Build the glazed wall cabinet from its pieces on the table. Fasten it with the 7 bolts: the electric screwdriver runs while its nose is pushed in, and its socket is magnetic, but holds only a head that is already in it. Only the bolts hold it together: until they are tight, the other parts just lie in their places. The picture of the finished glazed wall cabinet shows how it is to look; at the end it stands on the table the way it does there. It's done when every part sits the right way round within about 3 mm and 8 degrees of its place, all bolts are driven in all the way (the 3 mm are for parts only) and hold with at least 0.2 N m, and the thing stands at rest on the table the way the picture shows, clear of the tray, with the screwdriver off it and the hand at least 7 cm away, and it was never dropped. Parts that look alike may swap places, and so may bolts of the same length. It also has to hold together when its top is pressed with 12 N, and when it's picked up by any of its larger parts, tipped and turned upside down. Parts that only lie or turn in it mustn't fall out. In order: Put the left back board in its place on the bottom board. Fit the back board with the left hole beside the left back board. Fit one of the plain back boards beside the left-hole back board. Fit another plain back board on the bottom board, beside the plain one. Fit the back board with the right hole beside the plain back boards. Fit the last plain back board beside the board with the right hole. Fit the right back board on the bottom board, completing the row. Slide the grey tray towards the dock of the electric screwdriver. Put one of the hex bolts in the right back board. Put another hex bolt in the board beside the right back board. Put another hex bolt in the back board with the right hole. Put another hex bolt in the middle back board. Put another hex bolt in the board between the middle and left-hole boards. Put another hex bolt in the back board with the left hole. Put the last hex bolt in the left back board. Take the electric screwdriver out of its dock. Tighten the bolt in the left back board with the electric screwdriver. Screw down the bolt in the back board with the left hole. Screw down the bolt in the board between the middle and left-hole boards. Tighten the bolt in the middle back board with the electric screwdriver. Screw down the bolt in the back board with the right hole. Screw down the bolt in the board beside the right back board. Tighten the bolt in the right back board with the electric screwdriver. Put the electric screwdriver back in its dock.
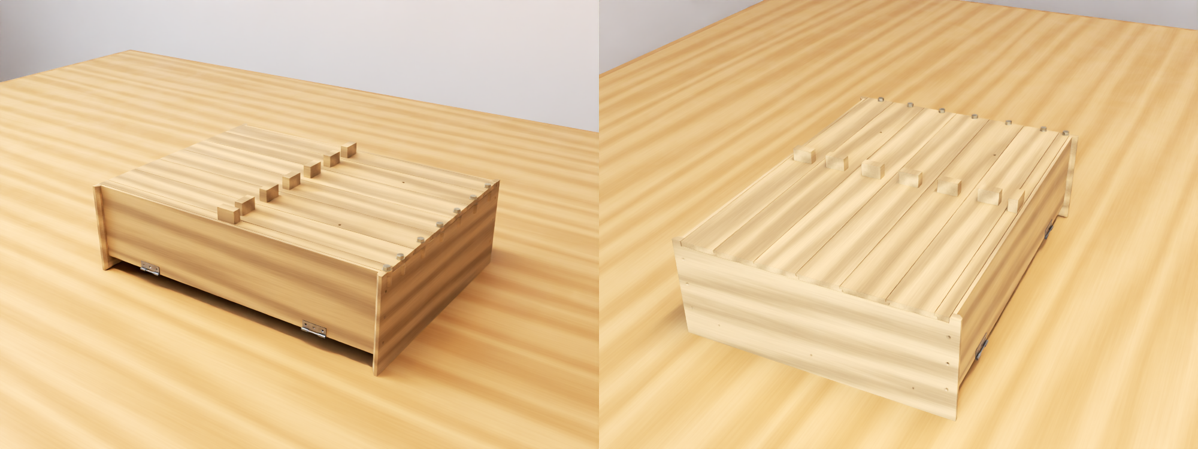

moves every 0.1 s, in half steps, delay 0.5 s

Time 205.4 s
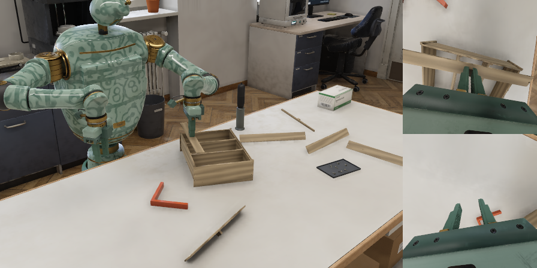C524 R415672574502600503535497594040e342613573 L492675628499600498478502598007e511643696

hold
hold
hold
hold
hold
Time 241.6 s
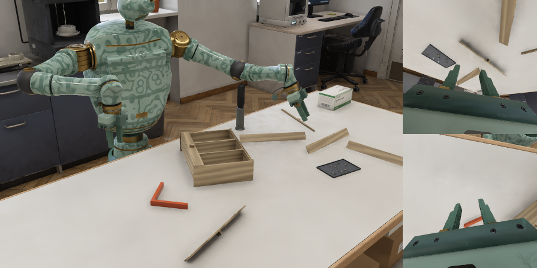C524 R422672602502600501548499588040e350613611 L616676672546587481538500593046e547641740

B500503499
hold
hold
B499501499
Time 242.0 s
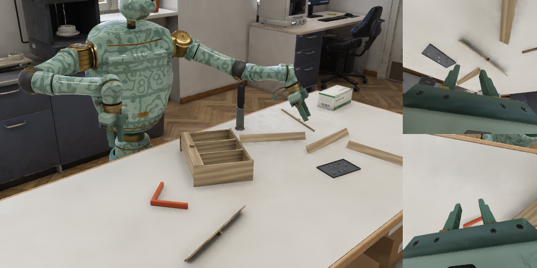C524 R423672604502600501549499587040e351613614 L616676672546587480539500592046e549641740

B499503498
B498507496
B497513493
B495519490
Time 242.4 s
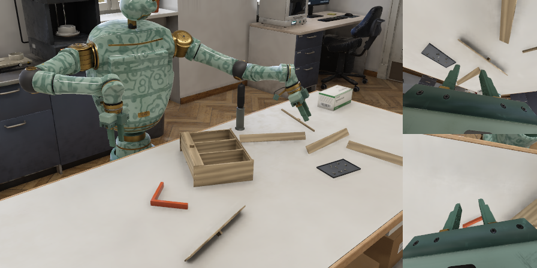C524 R423672604502600501549499587040e351613614 L617676672546587480539500592046e550641741

B494525487
B493530485
B492535482
B491539479
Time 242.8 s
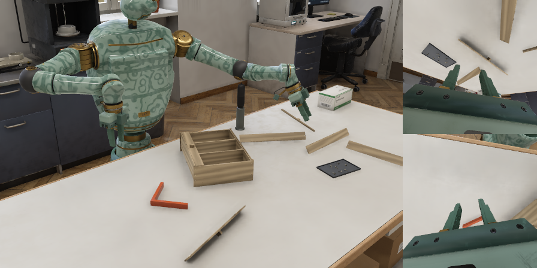C524 R423672606502600501550499587040e352613618 L618675672546587480540500592046e552641741

B490544477
B489547476
B489550474
B488552473
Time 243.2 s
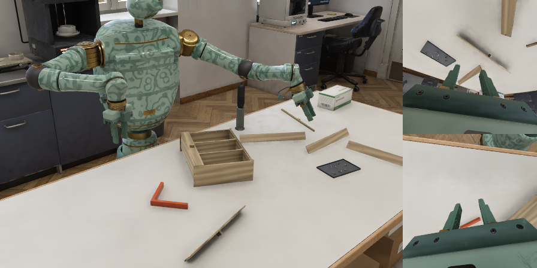C524 R426672614502600500553499585040e356613629 L623675672545587478543500590046e561641744

B488554472
B488555471
B487556471
B487556472
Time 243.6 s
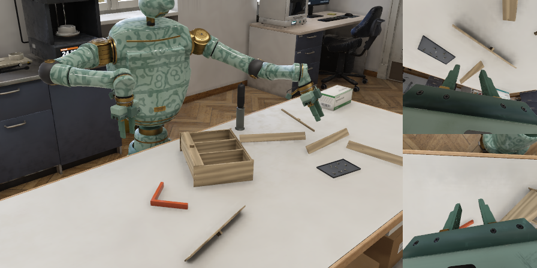C524 R432672627502600500559499581040e363613648 L633675671543587475550500587046e576641747

B488555472
B488553472
B488550474
B489548475
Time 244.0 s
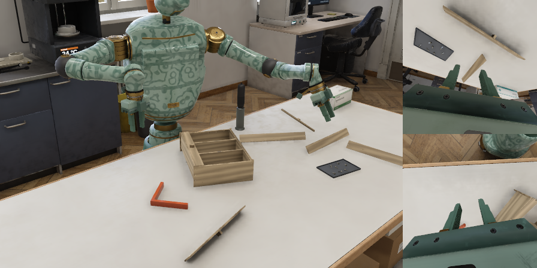C524 R439672640502600500565499576040e370613664 L642675669541587472556500583046e589641749

B490545477
B491541479
B492536481
B493531483
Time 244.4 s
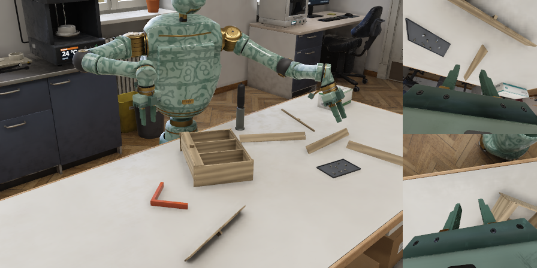C524 R449672656502600500572499570040e385613689 L655676667538587468563500577046e611641751

B493526486
B495521489
B496516493
B498510496
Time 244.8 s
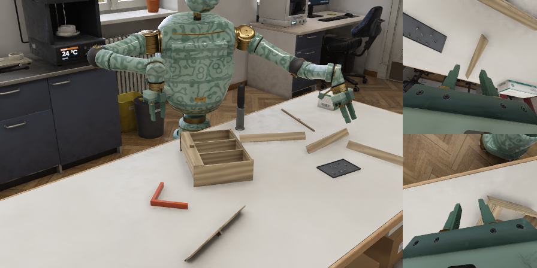C524 R457672666502600500576499565040e393613700 L663676664536587466568501573046e622641751

hold
hold
hold
hold
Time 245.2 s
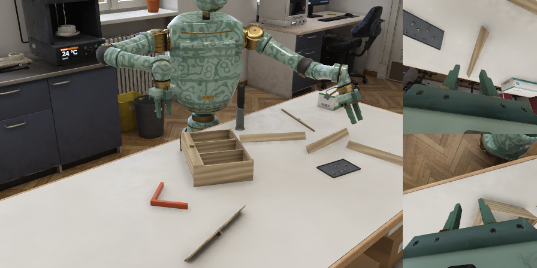C524 R462672673502600500578499562040e399613709 L668675662535587464571501570046e631641751

hold
hold
hold
hold
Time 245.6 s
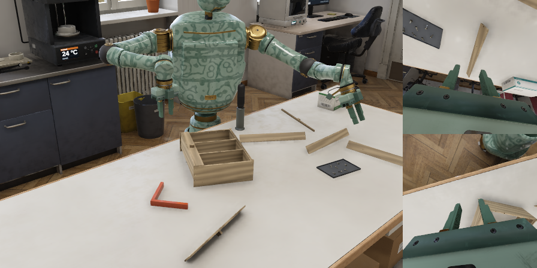C524 R463672674502600500579499562040e401613711 L669675661535587464572500570046e633641751

hold
hold
hold
hold
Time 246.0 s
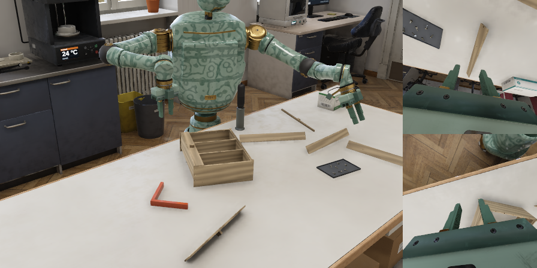C524 R464672674502600500579499562040e401613711 L669675662535587464572500570046e633641751

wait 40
L501502502
L503516505
L505536509
L509560513500498500500
L510578515
L510588515500498500500
L511584512
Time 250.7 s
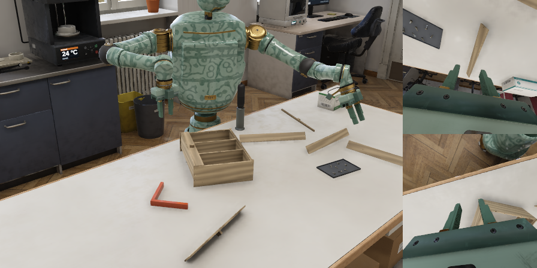C524 R464672674502600500579499562040e401613711 L669676662535587464572500570046e633641751

L506572508
L502560504
L499544503
L499530503
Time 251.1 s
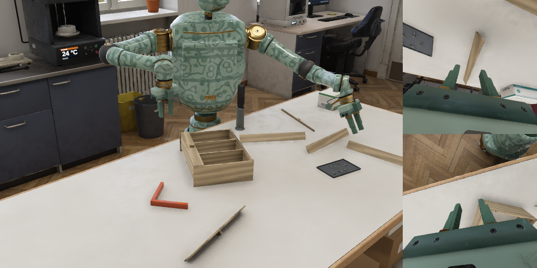C524 R464672674502600500579499562040e401613711 L671693665535587465571500571046e632646754

L498514501
hold
L500498500
hold
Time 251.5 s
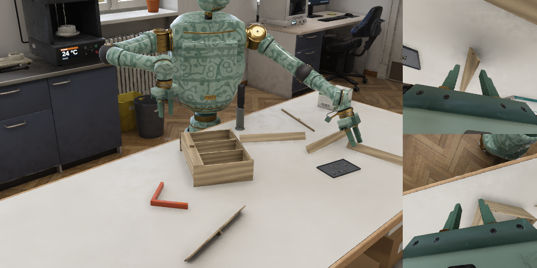C524 R464672674502600500579499562040e401613711 L672705666535587465570500571046e630649753

hold
hold
hold
hold
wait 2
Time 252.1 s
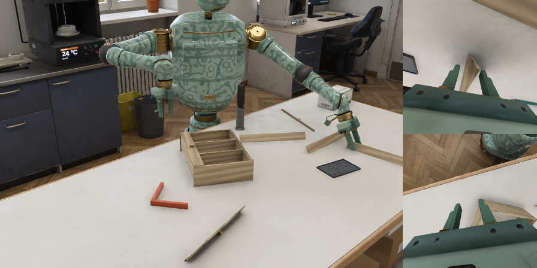C524 R464672674502600500579499562040e401613711 L672708666535587465570500571046e629650753

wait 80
L501498502500498500460
L501500502500498500460
L498500501500500500462
hold
hold
hold
R503498501499502498500 L501492502
R512498501502506495500 L498476501
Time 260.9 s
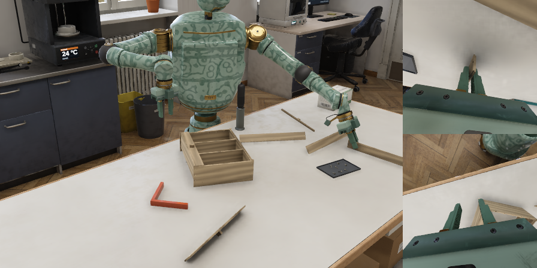C524 R464672674502600500579499562040e401613711 L672708666535587465570500571004e629650753

R522496502503510492500 L496456500
R531494504502516487500 L493434499497498504500
R539492505503520485500 L485420497496494509500
R546492505505524479500 L468414494490488516500
R552492504506526477503 L452412491488482524500
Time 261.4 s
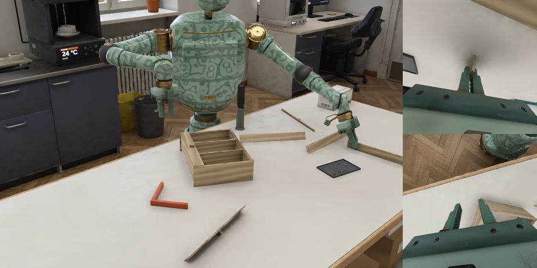C524 R464672674502600500579499561040e401613711 L672708666535587465570500571004e629650753

R554490504505528475500 L442412488486478530500
R558488503505530475500 L434414485485476532500
R558488503505530475495 L430416487484476533500
R558488503507530474500 L430418487485476535500
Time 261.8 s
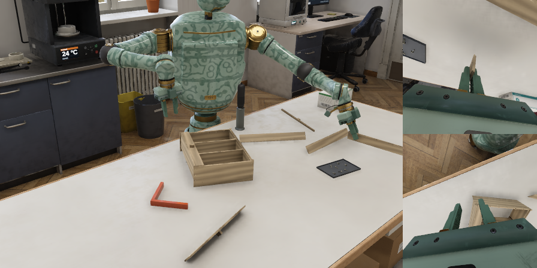C524 R470671674511599501585490552040e402613710 L670695665534587464569504573004e632647755

R559488505507532474500 L430418487485474537500
R557488506505532475500 L427420486488474538500
R556488504504530473500 L424424483489474540500
R556490503504530473500 L425432483491476539500
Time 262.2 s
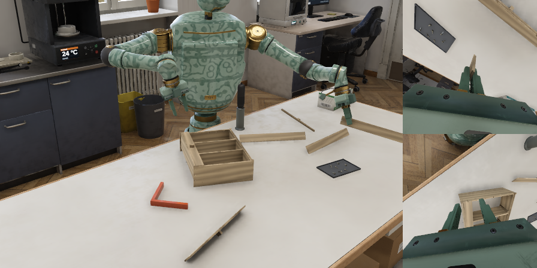C524 R482669675528596501591473533043e404615709 L659677663522589459554523581004e634644755

R556490500507530474503 L434444487495478534500
R558488499507530474500 L443456489498480530500
R557486502505530475496 L447462489500482530500
R556486503504532473494 L438460489500480534500
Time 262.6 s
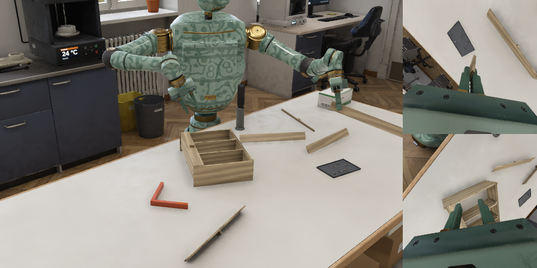C524 R496666676547588496588454508038e405618708 L642658660506588452526545586004e634639751

R556488500504532473500 L422454489503476541500
R556488500505530475500 L413454489505472545500
R556486500505530475500 L412462487508472545500
R556486500504532473500 L422472489511474542500
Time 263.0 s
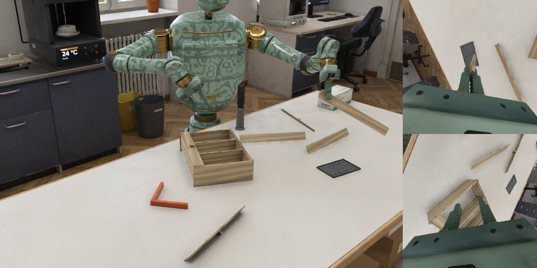C524 R508664675561579488577438486039e408622707 L629647657493586449500551586004e632636747

R557486502504532473500 L436482490511480535500e482498478
R555486501505530475500 L444490493511482530500
R555490498505530475500 L439494491514482531500
R555494496504530478500e556574507 L429498490518478534500
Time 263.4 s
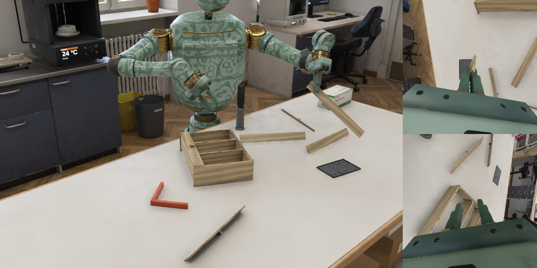C524 R520662675570567476560427468035e412627705 L612638654477583449469543585004e630633742

R551498494503526480500e560582516 L418506489523474540500
R545504488503518485500e558576520 L409516491529472543500
R541510483500512491500e553562520 L407526490534472543500
R535514481e548548518 L409530489535472541500
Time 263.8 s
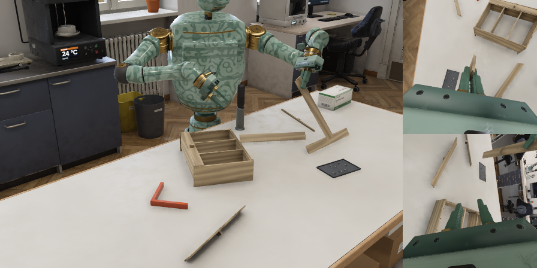C524 R531659675574557465539420455035e418634704 L600635653465580451449527581004e627632738

R530516484499504498500e541540517 L416530490533476537500
R525516487e533532516 L429526494527480531500
R519510488e527524513 L448520496520486521500
R511504492 L469510496514490513500
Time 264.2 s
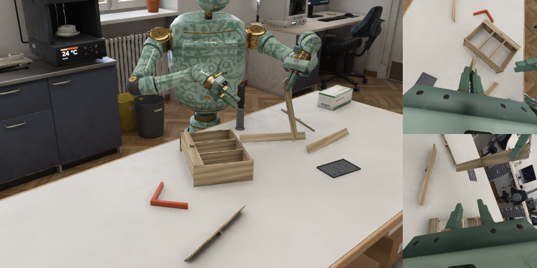C524 R543659673575547453518418446035e433652707 L580637650449576458429491570004e620634732

R505502497 L486504498
hold
hold
hold
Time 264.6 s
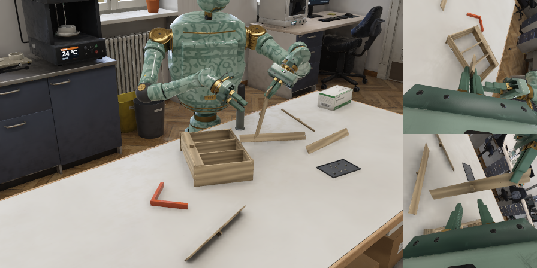C524 R549663670574546451516417446035e440658710 L565643648438571465425461553004e615638729

hold
hold
hold
hold
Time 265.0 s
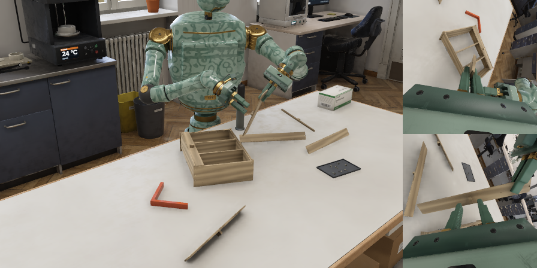C524 R550663669574546451516417446035e442660710 L561645647436569467425453547004e613639728

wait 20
R504502498500500500488
R511506494e515512508
R519508488500500500489
R522510486
R522510486
R517510489
R511506492
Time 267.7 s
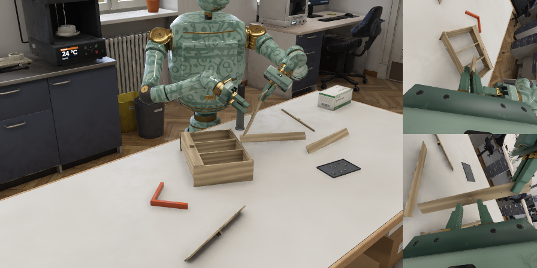C524 R551664668574546451516417446023e442660710 L561644647436569467425454547004e613639728

R505502497
hold
hold
R500500500498500501478
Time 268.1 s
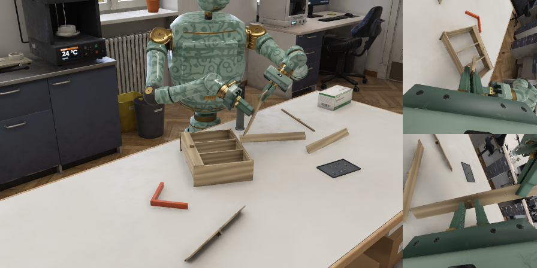C524 R556666665574546451516417446022e447661711 L561645647436569467425454547004e613639728

R500500500
hold
hold
hold
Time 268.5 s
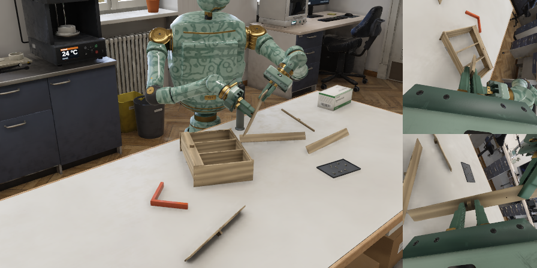C524 R557667664574546451515417446022e449661711 L561645647436569467425454547004e613639728

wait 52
L499498503500500500522
hold
hold
hold
hold
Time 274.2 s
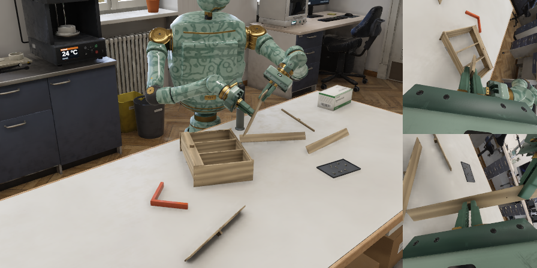C524 R557667664574546451516417447007e449661711 L561645647436569467425454548004e613639728

hold
L501498502
L506492503
L513484507
L522472511
L529464516
L536456522
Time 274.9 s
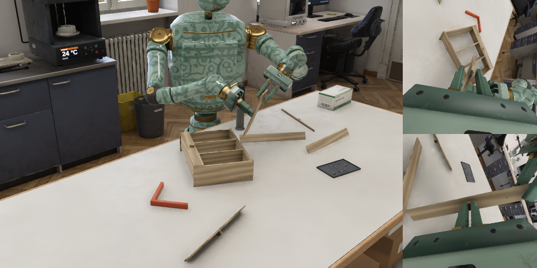C524 R557667664574546451516417447007e449661711 L561644648436569467425454547026e613639729

R498498501500498500500 L539452523500500500504
R496498502497492506500 L529462521501500497500
R494498501493486513500 L514472518503500494500
R489500501487476523500 L507472521506500490500
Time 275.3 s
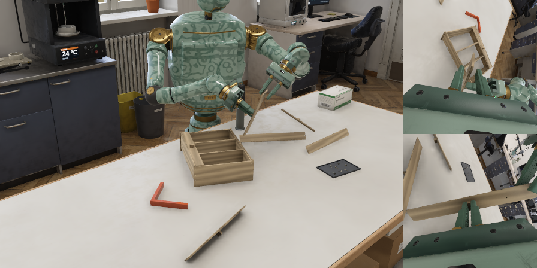C524 R557667664574546451516417447007e449661711 L565639650436569467425454547026e616636730

R487500500483468532500 L509462527509502486500
R482498500479462538500 L512454536510502481500
R479496499478458541500 L515452542511500478500
R478494500479456542500 L516462544513500477503
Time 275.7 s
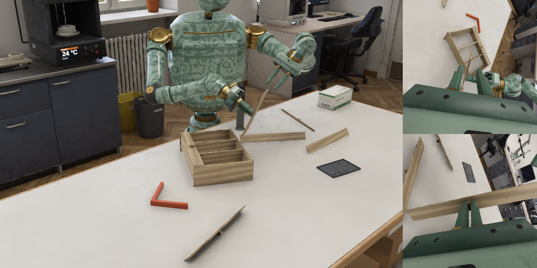C524 R556667664574547453521417449007e448660710 L572632653437570467424455547030e621632732

R474496498477456546500 L515476542513500477500
R473498496475454547500 L513490534511500483500
R473498496476454544500 L509500527507500487500
R474496498478456543500 L510510528509500486500
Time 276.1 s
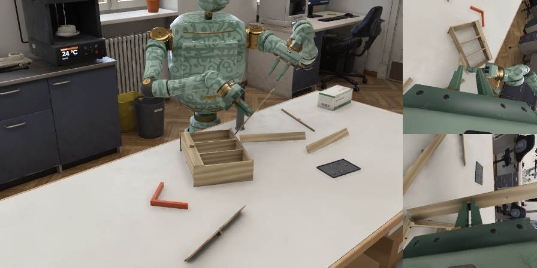C524 R554667664572559463550419469007e445649703 L574624660446579472420461545030e623623731

R471496497478456543500 L513518534510500484500
R470496495479454542500 L515528537510500481500
R501498502501502497500 L500498500500500500503
R513500504
